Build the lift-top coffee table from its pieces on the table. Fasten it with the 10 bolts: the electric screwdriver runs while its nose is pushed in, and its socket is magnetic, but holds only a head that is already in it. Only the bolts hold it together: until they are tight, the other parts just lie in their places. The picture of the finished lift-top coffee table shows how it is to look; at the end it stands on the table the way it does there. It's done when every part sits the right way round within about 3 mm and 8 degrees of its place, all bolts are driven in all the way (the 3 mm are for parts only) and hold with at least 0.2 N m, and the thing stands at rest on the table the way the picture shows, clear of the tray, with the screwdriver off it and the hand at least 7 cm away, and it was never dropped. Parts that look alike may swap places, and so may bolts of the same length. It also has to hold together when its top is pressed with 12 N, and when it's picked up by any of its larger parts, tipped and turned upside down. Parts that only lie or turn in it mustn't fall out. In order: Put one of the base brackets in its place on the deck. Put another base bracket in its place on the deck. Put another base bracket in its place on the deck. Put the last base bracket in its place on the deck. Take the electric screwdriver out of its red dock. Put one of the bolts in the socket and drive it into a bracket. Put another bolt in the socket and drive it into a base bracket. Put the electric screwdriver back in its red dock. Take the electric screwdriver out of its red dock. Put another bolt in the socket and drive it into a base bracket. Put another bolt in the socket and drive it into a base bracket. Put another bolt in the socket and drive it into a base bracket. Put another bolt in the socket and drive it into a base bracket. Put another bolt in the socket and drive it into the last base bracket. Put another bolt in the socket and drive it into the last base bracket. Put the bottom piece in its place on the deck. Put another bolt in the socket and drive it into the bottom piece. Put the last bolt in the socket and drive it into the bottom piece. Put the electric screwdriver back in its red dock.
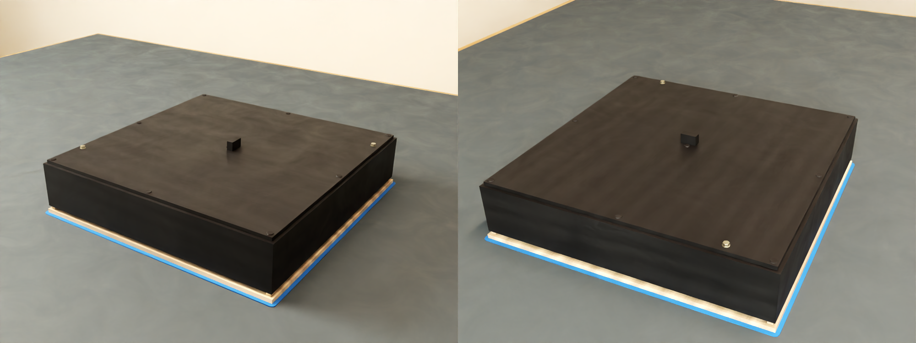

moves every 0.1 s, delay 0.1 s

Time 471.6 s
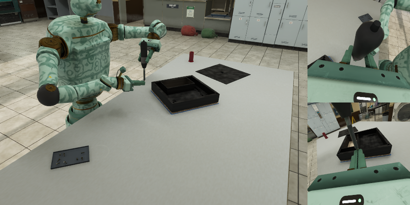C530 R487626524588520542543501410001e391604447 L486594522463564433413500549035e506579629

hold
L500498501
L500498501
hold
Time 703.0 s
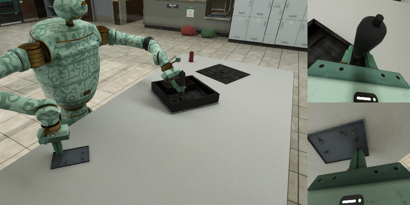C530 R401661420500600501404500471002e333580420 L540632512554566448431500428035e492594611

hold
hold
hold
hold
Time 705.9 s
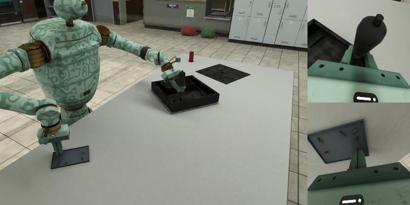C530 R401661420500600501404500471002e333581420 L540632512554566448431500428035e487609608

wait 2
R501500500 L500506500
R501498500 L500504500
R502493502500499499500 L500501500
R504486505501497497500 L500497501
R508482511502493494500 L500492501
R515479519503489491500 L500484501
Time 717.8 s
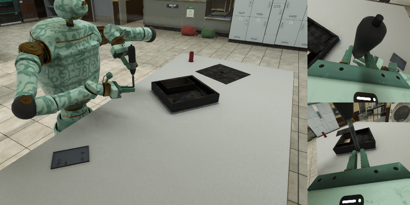C530 R474625502589520542543500410012e378606425 L476595500552567447429500430035e493572583

R485500494
R479501490501500501500 L502499502500499499500
R473502486503502502500 L508499504
R472503482506505505503 L518501506500499500500
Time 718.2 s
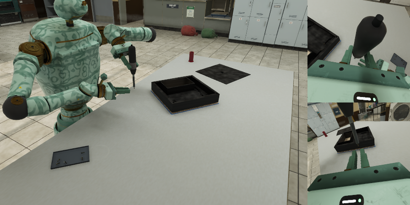C530 R467625498589520542542501409012e371605423 L477595500553566447429500429035e493572584

R475505478510508510500 L530502509500498500500
R480507474516513515497 L540504512500497500500e504522525
R485507472522518519500 L547505514500497500500
R489508470525521521500 L551505515500496500500
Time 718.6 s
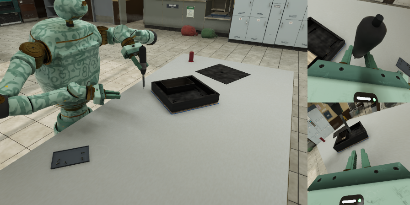C530 R457627489590527534529521407015e356602421 L489596504554567449431500428035e494579592

R490508469526523520500 L551505516500496500500
R490508470527524519500 L550505515499497499500
R489509470527524518500e488486498 L552505515499497499500
R488509470527524517500 L552505515500496500500
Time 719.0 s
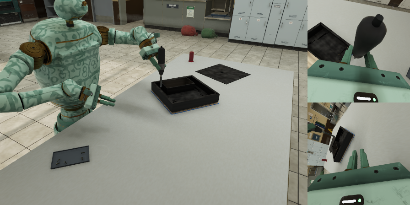C530 R452632474587547517481563425010e349598420 L515600511556567452435500424035e494586604

R487508471527525516500 L551505515500496500500
R486508472526525516500 L551505514499496499500
R486508473525524515500 L551505514499497499500
R486508473525523514500 L552504515499497499500
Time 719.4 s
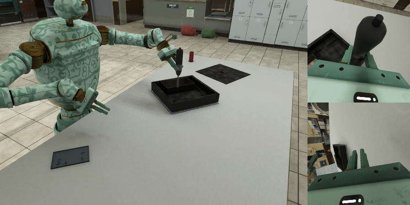C530 R447635461578562508442576470010e343592419 L538603517559567455440500420035e493590609

R486508473524523514500 L552504515499496499500
R486507474523523514500 L551504515500496499500
R486507473522522514500 L552504514500496499500
R486507473521521514500 L549504513499497499500
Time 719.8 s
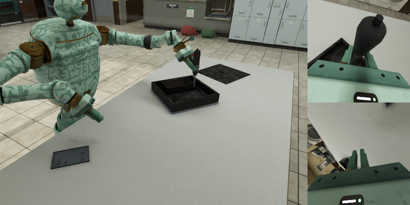C530 R441639449566575508425563520010e338588420 L562606524562567459444500417035e493590608

R486507474520521514500 L546505513499497499500
R487508475518521515500 L537508511499497499500
R487507474516520515500 L526513507499498499500
R486508474515519515500 L516519503
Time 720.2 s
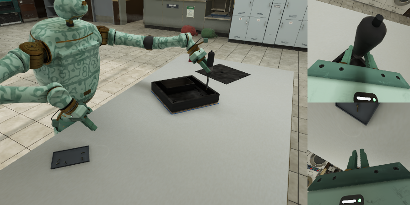C530 R435642437551585513428535560010e336585420 L581611530563567461448500415035e494589600

R486511475513518515500 L506523500
R488512478510517514500 L500523499
R490513482507514512500 L498520499
R492512486505510509500 L498513499
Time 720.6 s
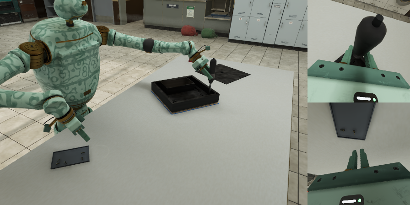C530 R430647426536592517443507582010e338585419 L584622530564566461448500415035e493593597

R494509491503507506500 L498508499
R496505496501504503500
L499499500
R499500500
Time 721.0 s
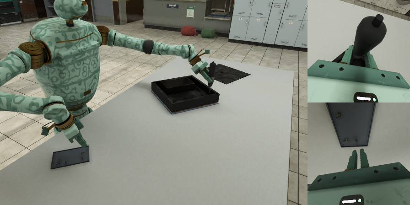C530 R428651423531593518451499587010e340587419 L584626530564566461448500415035e492595597

hold
hold
hold
hold
hold
L499498501
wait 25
R499502500 L499500500
R498506499 L499502500
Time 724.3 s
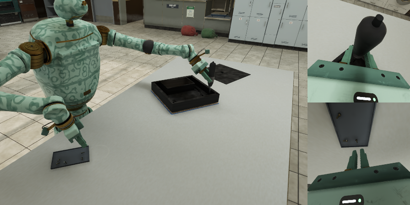C530 R428651423531593518450500587010e340587419 L584626530564566461448500415035e492595597

R498511499 L499503500
R498514499500501500500 L500503500
R498514500 L500501500
R499511501 L500500500
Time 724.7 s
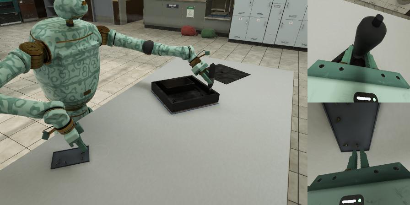C530 R428657422531594518451499587010e340588419 L584628530564566461448500415035e492596597

R499507501 L499498501
R499504500 L498498501
L498498500
R500499500500500500497 L499498499
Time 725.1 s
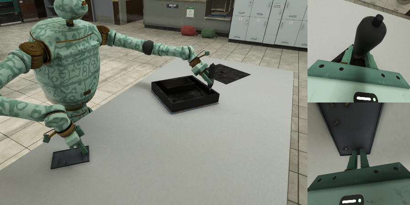C530 R428660422531594518451500587010e341589419 L584628530564566461448500415035e492596597

L500498500
L501498501
L499498501
L497498501
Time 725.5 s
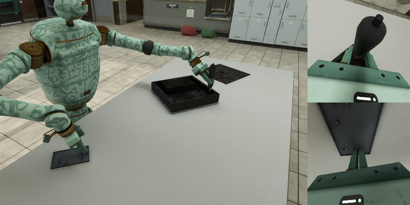C530 R428660422531594518451499587005e341589419 L584628530564567461448500415035e492596596

R498499500499500501500 L498499500
R496500500498500503500 L501498499
R496501499495500509500 L501498501
R497501499491500515500 L499497503
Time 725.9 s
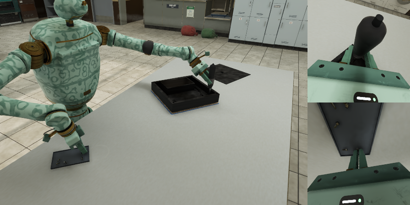C530 R427660422529594516451500587005e341589419 L584628529564566461448500415035e492596596

R497501499489500518500e530501496 L498498501
R497500498490500518500 L497499499e501497501
R499500498494500511500 L500499499
R500500501497500504500 L502497501
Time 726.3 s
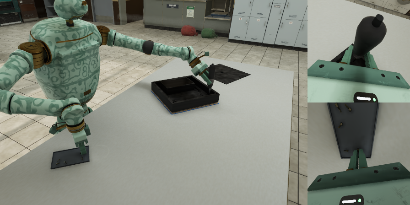C530 R426661421503600502451500587005e352590418 L584628529564566461448500415035e492596597

R499501501499500501500 L499498502
R499502500 L497498502
hold
R499501500500500500495 L499499500
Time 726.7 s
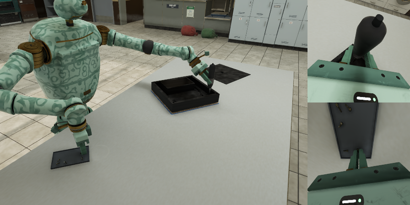C530 R426661422501600501451500587005e355590418 L584628530564566461448500415035e492596597

L500500499
hold
hold
hold
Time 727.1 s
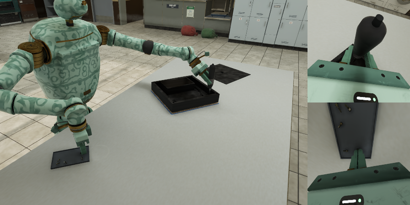C530 R426661422501600501451500587001e355590418 L584629530564566461448500415035e492596597

hold
hold
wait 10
L499500500
L499503500
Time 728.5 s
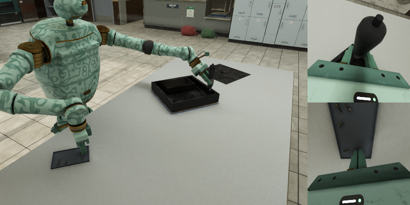C530 R426661422501600501451500587002e355590418 L584629530564566461448500415035e492596597

L500505500
L500505500
L500507500
hold
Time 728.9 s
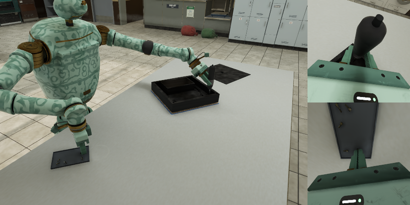C530 R426661422501600501451500587002e355590418 L584630530564566461448500415035e492596597

L500505501
L500505501
L500506500
L500506500
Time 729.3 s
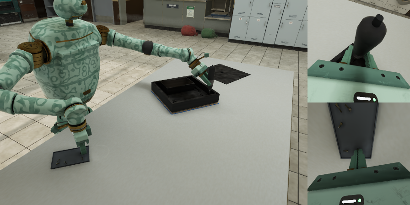C530 R426661422501600501451500587002e355590418 L584631530564566461448500415035e492597597

L500506500
hold
L500507500
hold
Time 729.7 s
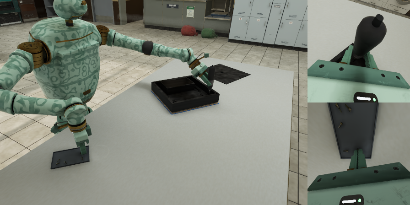C530 R426661422501600501451500587002e355590418 L584631530564566461448500415035e492597597

hold
hold
L500507500
hold
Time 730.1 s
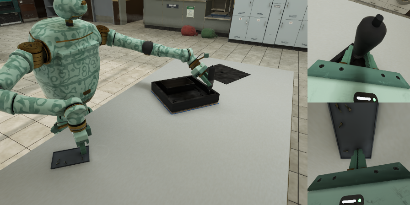C530 R426661422501600501451500587002e355590418 L584631530564566461448500415035e492597597

hold
L500507500
hold
L500507500
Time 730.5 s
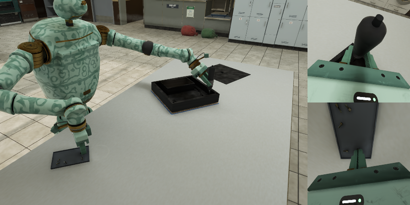C530 R426661422501600501451500587002e355590418 L584631530564566461448500415035e492597597

hold
L500507500
L500508500
hold
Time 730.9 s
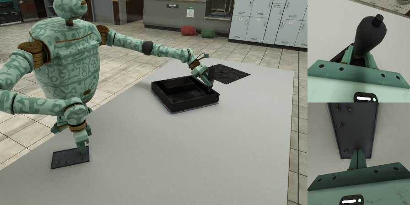C530 R426661422501600501451500587002e355590418 L584631530564566461448500415035e492597597

hold
hold
hold
hold
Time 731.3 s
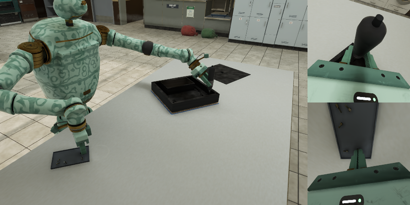C530 R426661422501600501451500587002e355590418 L584631530564566461448500415035e492597597

hold
hold
L500507500
hold
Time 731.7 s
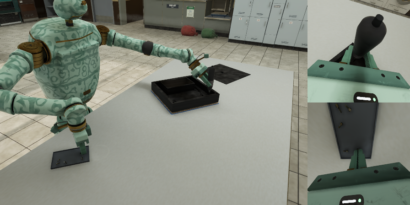C530 R426661422501600501451500587002e355590418 L584632530564566461448500415035e492597597

L500507500
hold
hold
hold
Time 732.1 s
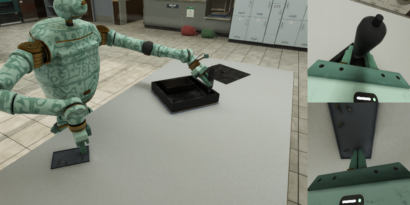C530 R426661422501600501451500587002e355590418 L584632530565566461448500414035e492597596

Le488534479
hold
hold
hold
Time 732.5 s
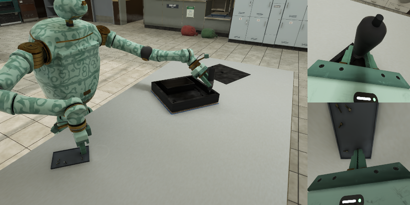C530 R426661422501600501451500587002e355590418 L584632529564566461448501415035e489604592

hold
hold
hold
hold
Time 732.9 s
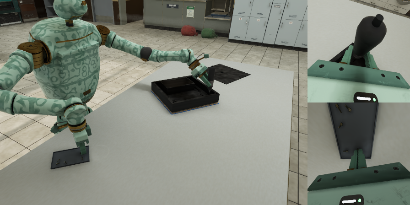C530 R426661422501600501451500587002e355590418 L584632530565566461448500415035e489606592

hold
hold
R501499501 L500506500
R501497501 L500504500
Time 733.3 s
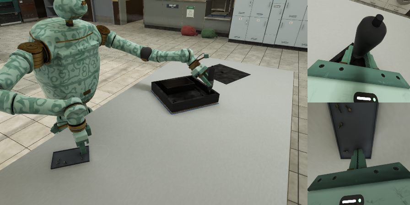C530 R426661422501600501451500587002e355590418 L584632530565566461448500415035e489606592

R502490503500497498500 L500500500
R503483507500493496500 L500496501
R506480513500488492500 L500488501
R510478518500483488500 L500479500
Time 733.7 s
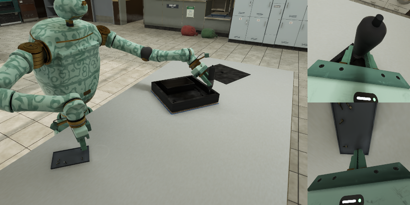C530 R427656424505600501445502583002e353589417 L584631530564566461448500415035e489605591

R511480523498478486500 L498466500
R512485526495474484500 L496463500
R514489527493473482500 L491465498500504499500
R514490528491472482500 L482468495501509499500
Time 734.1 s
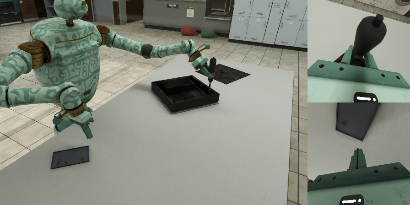C530 R432649433524597501424518563002e348588418 L584619529564566461448500415035e490601591

R513490529489471482500 L470474491501514498500
R513490528487472482500 L460481488502519497500
R513490528485472483500 L453487485502523497500
R513490529483471483500 L449489484502526497500
